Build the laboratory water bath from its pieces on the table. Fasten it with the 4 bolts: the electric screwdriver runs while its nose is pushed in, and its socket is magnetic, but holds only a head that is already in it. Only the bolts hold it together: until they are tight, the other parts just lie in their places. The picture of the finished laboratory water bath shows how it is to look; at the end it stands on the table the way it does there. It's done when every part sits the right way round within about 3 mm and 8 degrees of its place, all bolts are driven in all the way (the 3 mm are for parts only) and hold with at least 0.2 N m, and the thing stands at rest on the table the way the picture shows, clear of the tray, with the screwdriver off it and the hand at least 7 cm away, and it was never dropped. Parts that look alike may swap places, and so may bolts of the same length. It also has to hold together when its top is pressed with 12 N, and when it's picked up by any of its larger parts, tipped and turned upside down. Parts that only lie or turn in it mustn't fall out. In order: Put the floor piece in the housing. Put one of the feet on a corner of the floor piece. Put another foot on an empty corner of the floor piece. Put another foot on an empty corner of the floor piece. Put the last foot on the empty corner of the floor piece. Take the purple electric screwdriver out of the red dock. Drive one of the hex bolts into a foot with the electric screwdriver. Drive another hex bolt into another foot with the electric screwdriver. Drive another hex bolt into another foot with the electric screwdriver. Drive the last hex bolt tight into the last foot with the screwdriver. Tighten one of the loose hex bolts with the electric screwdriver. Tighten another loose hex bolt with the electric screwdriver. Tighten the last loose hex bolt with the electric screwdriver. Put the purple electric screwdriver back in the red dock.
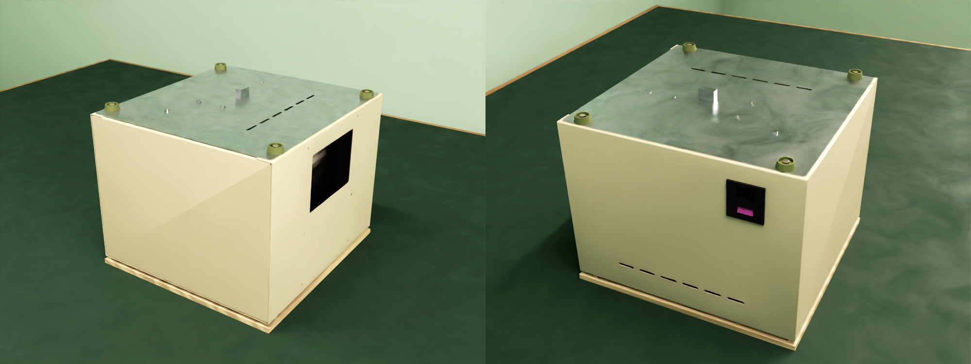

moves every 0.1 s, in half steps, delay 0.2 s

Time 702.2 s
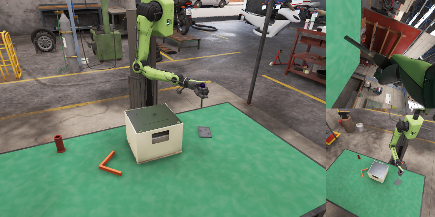C530 R562651539531523408595492531000t535563603i520537568m506536567r491533561e464627614

R527584485486498520500
R520574489489498520500
R513560496493498515500
R506546500497500511500
R501526501500500508500r498510492
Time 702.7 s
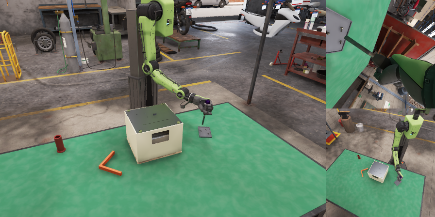C530 R568672534529516406594511531000t535563603i520537568m506536567r491533561e477627610

hold
hold
Rr499510492
hold
hold
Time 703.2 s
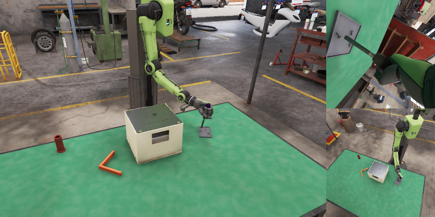C530 R568676534529516406594516531000t535563603i520537568m506536567r490533561e481626609

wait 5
Rr500510492
hold
hold
hold
hold
Rr499510492
hold
hold
Ri500510490m499508493
hold
hold
hold
Rm500509494
Ri501509490
hold
hold
hold
hold
Ri501509490
hold
hold
hold
hold
Rm500509494
hold
Rr498510492
hold
R497502494
R487508482500502500500
R485512476
R490514484i502509489r499510491
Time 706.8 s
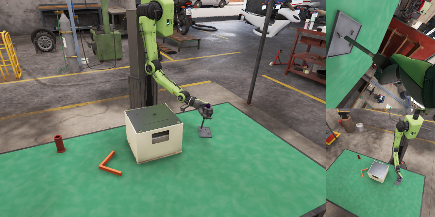C530 R568677533529516405594516531000t535563603i520537568m505536567r490534562e481626608

R497514497501500499500
R500512503r500510491
R503508503
R503504503
R504502504i501509490m500509494
